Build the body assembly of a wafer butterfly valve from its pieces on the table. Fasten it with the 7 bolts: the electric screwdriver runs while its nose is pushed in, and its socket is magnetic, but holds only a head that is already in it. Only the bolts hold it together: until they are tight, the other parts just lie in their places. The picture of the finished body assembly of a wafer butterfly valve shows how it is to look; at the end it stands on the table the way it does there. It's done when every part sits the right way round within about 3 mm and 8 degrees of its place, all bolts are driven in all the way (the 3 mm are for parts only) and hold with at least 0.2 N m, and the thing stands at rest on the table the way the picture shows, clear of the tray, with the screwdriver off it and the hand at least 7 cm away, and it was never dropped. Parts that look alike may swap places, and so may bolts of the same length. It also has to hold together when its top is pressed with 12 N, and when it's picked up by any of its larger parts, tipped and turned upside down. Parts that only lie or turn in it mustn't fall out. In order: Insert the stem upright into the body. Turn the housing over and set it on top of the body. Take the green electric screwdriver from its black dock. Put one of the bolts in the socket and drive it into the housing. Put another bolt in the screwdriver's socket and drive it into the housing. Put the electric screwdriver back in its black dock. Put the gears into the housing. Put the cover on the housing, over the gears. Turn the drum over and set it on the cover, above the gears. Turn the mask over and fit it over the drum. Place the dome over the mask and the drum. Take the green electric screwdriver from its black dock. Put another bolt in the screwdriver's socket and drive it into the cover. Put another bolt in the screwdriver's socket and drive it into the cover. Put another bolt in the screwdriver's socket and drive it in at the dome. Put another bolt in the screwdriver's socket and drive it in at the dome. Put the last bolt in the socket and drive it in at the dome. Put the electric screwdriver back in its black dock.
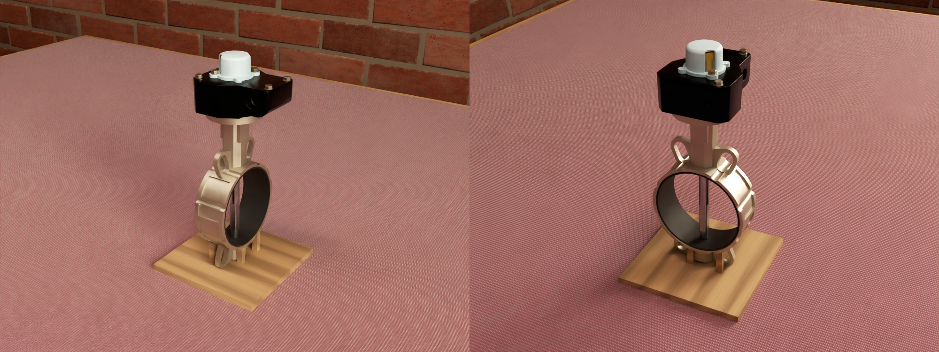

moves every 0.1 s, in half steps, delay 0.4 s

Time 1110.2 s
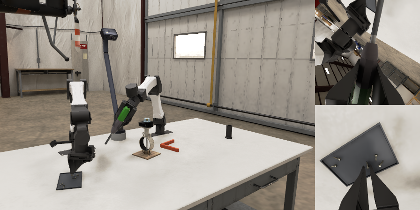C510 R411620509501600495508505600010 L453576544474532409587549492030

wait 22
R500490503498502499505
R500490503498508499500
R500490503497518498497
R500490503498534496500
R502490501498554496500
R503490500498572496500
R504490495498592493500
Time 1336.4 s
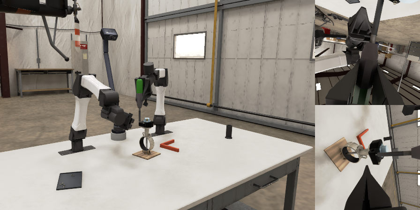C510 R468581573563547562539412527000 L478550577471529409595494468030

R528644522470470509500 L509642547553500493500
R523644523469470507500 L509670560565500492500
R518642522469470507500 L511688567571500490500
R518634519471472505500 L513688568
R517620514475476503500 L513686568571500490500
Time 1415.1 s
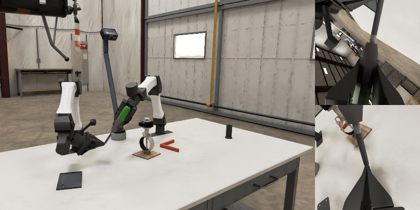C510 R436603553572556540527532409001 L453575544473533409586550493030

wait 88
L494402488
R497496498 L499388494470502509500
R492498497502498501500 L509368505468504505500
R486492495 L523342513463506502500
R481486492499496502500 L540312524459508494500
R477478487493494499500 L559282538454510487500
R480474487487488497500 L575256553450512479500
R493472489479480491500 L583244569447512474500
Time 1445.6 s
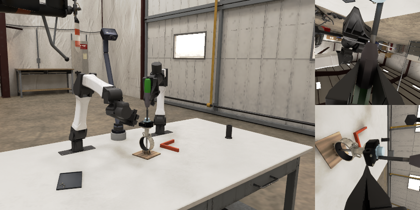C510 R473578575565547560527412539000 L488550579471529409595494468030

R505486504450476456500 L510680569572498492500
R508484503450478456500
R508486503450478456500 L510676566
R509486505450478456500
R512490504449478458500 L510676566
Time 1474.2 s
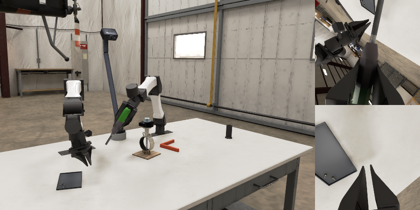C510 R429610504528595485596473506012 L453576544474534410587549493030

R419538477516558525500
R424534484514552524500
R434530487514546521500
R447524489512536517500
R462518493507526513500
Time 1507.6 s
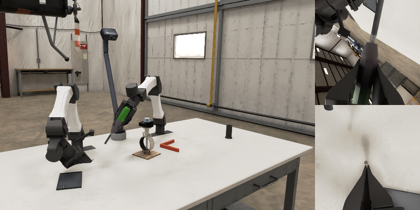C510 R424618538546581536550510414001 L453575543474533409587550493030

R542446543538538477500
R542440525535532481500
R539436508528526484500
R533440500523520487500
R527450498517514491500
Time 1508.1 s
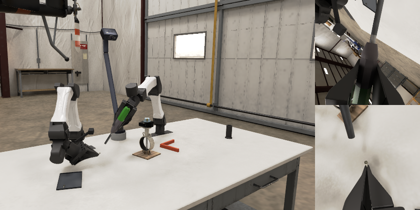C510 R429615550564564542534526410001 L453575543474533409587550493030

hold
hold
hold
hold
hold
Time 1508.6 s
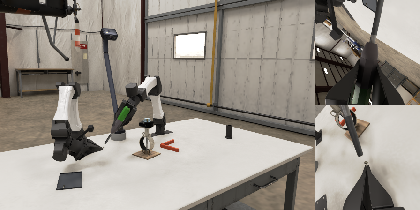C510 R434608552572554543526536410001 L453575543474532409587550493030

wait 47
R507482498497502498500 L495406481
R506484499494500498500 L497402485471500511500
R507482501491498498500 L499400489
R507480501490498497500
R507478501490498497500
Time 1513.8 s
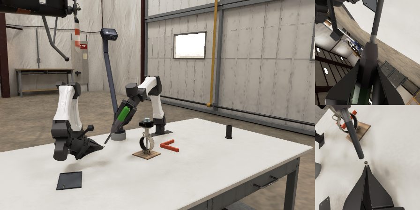C510 R435607553573553543525538411001 L453575543474532409586550492030

R506478502490498497500 L496400489
R506476499490498497500
R505478496490498497500
R506478495490498497500 L495404491473500509500
R508478493 L491412493475502509500
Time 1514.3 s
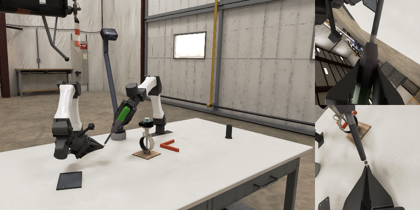C510 R435606553573554542526536410001 L453575543474532409586550492030

L491414493
L492416494
R505482494492500497500
hold
hold
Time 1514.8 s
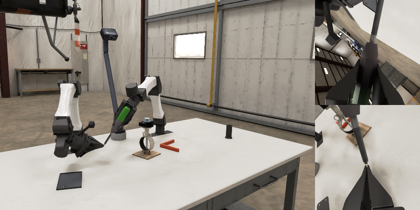C510 R435605553573555541526533409001 L453575543473532409586550492030

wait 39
R506480495496502495500 L488430499481504508500
R513468490500506487500 L477468510494508505500
R519456485503512480500 L464508523505514504500
R524440478505516474500 L452548536520518500500
R530426475506518466500 L444582550531522499500
R533416470507522462500 L438612563541526496500
R535408469508524458500 L434628572546528496500
R536408467 L435628574
R535414469506522459500 L440620567542526495500
R529424472504520465500 L447596558534524496500
R524436476502516471500 L454570546525520497500
R520448478501514476500 L461542533516516499500
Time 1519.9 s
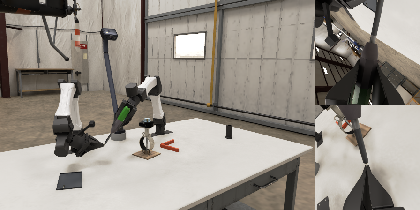C510 R436604553573554541527533409001 L451576544472533410586550492030

R515460481501512483500 L471510521506512502500
R510478487499508489500 L484470508492508504500
R505490491499504494500 L491444498484504505500
L491440498482504506500
R505490494
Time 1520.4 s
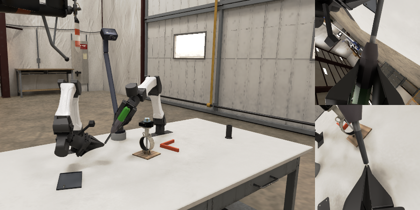C510 R436603553574554541527533409001 L451576544472534410586550492030

L488442499
hold
hold
hold
hold
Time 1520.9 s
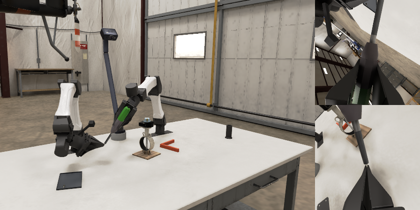C510 R436604553573554541526533409001 L452575543473533409586550493030

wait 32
L488440499
R504494495500502497500 L494422495478502508500
R501498498500500500514 L500404490473500509500
R501500498500500500513 L502400491
L500400490471500511500
L499400492
hold
hold
hold
hold
hold
hold
hold
hold
hold
hold
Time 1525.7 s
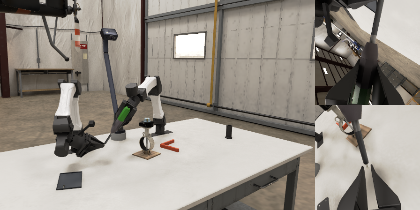C510 R436604553573554541526533409014 L453575543474533409586550493030

hold
hold
hold
hold
hold
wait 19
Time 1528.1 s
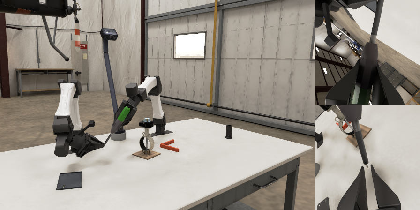C510 R436604553573554541526533409014 L453575543474533409586550493030

hold
hold
hold
hold
hold
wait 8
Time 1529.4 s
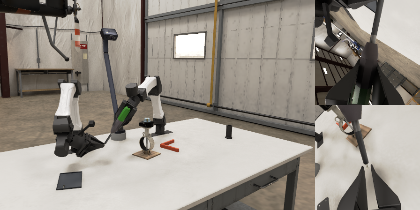C510 R436604553573554541526533409014 L453575543474533409586550493030

hold
hold
hold
hold
hold
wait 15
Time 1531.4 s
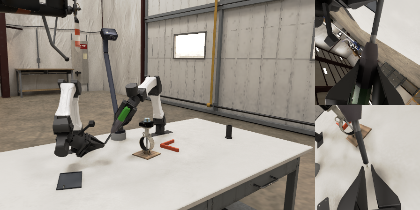C510 R436604553573554541526533409014 L453575543474533409586550493030

hold
hold
hold
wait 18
R500500497 L500394497471502508500
R494500495502500501500 L508384506471504505500
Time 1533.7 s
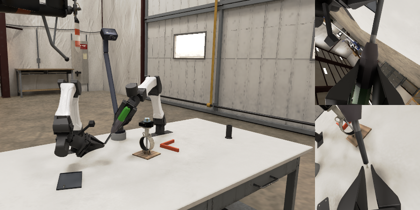C510 R436604553573554541526533409014 L453575543474533409586550493030

R486496492502498501500 L521366519469506501500
R479490488499498502500 L537344534466508494500
R475482486494494501500 L555316553464510487500
R475478486488488499500 L574290568460512479500
R489474491479482494500 L583274582457512474500
R508468496470476487500 L586276598455514470500
R524468501462472483500 L584290613457516464500
R536468505456468478500 L583312625459518461500
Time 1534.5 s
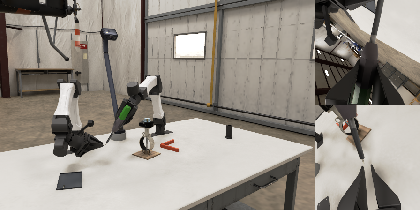C510 R434603551574554540526532409014 L456573546473534410588547491030

R547466508453462476500 L579340633464518459500
R551464509448462472500 L578368637466518456500
R552462505446462468526 L574396636467516454500
R551462506445462467500 L568420631463516453500
R548462510446462465500 L554446616462516458500
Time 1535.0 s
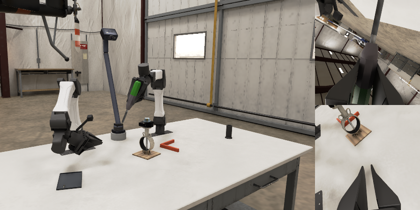C510 R435599550572556540537518409014 L470546559473525407594530481030

R547460511447462464500 L542470593464514465500
R546460513449464465500 L526478564467512474500
R546460516450464464500 L513474533
R548460517451464462500 L505458509
R548458520451462462500
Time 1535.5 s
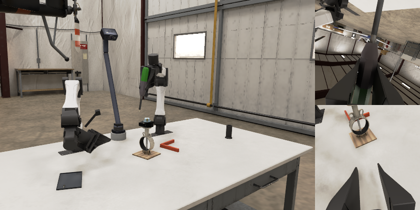C510 R443596553569557544557493418040 L483534582472522406596505473030

R548458520452462460500 L501424496466504499500
R548456522452462460500
R547456524455462460500
R546456526456462458500
R545458527456462458500 L500420500
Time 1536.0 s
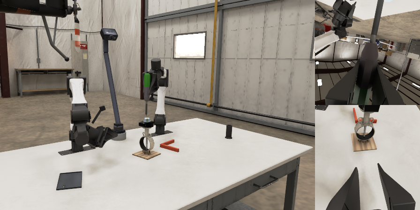C510 R450592557568557546570468436040 L487543590471526408595495468030

R544460529458462457500
R542460530458462457500
R542458530457462454500
R542456530458462452500
R545454530460462451500
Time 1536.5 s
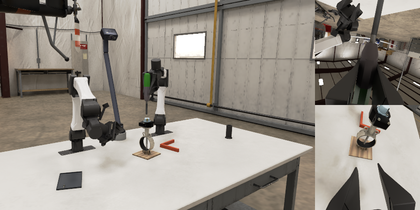C510 R457589562567555550574446461040 L487543590471525408595493468030

R545452533460462451500
R546450538461462452500
R545450540462462451500
R541450542464462452500
R536452541467464451500
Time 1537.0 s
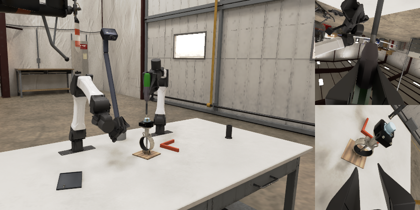C510 R464586568566553554568428488040 L487543590471525408595493468030

R533454536470468454500
R526458528475474460500
R520462520480480467500
R514466511484486472500
hold
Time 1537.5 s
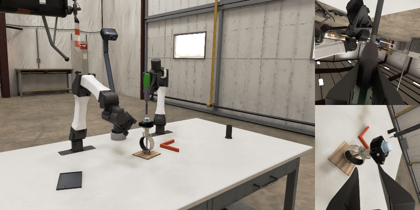C510 R470582575564550559553416514040 L487543590471525408595493468030

hold
hold
hold
R506470505
hold
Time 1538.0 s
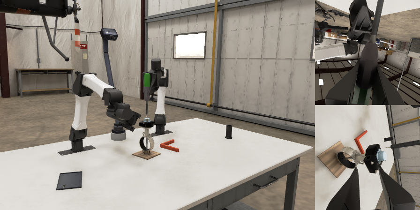C510 R473580579563548561541413526040 L487543590471525408595493468030

hold
hold
hold
hold
hold
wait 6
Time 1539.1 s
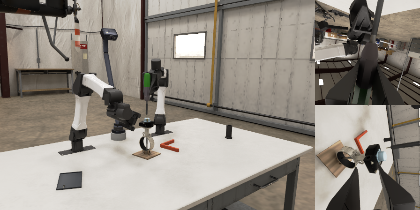C510 R473580579563548561540412527040 L487543590471525408595493468030

hold
hold
hold
hold
hold
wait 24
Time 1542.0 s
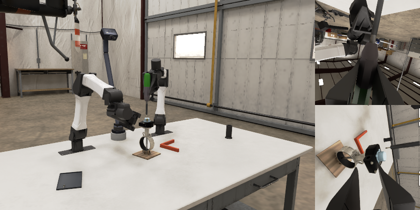C510 R473580579563548561540412527040 L487543590471525408595493468030

hold
hold
hold
hold
hold
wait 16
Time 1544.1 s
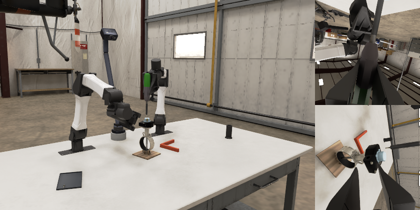C510 R473580579563548561540412527040 L487543590471525408595493468030

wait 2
L499428494472502504500
L500444487478500503500
L501454483480500502500
L500460480483498502500
L501466476485498503500
L502470474486498502500
L500476474488500503500
L500482477489500501500
L499484479489500501500
L500484480489500501500
L499484482
L501480483
hold
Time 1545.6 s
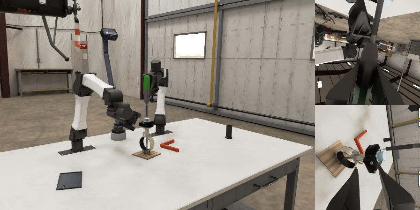C510 R473580579563548561540412527040 L487546588471528409595494468030

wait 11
R505474504
hold
hold
hold
hold
hold
hold
hold
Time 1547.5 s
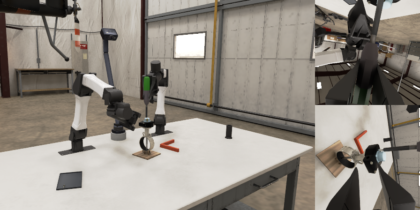C510 R473580579563548561539412527040 L487547587471529409595494468030

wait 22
L501474486
L503462490483500502500
L506452492480498502500
L509450492
L509452492
L511456493
L511458493482498501500
L509460492
L509460492482498501500
hold
hold
hold
hold
hold
hold
hold
hold
hold
hold
hold
hold
hold
hold
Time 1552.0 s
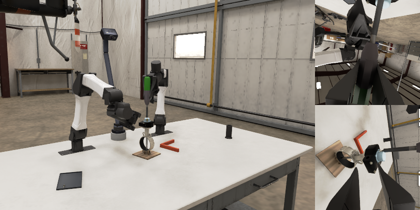C510 R473579579563547561539412527040 L487547587471529409595494469030

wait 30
L505456494
L497444500478502503500
L493440502476504504500
L490440503
L489444504
hold
L492448504479504504500
hold
L490450503
hold
hold
hold
hold
hold
hold
hold
hold
hold
hold
hold
hold
hold
hold
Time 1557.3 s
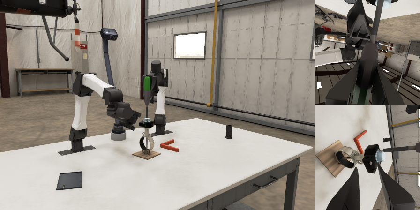C510 R473579579563547561539412528040 L486547588470528409594495468030

hold
hold
hold
hold
hold
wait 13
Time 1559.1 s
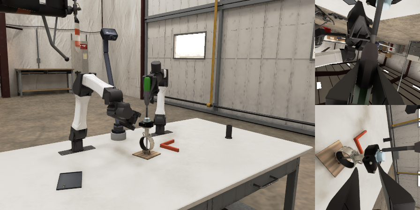C510 R473579579563547561539412528040 L486548588470529409594495468030

hold
hold
hold
hold
hold
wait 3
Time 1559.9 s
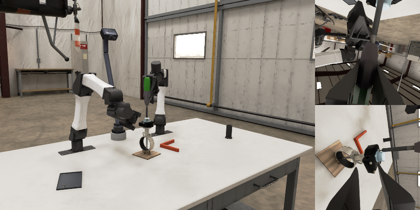C510 R473579579563547561539412528040 L486548588470529409594495468030

hold
hold
hold
L493444499
L497446490479502504500
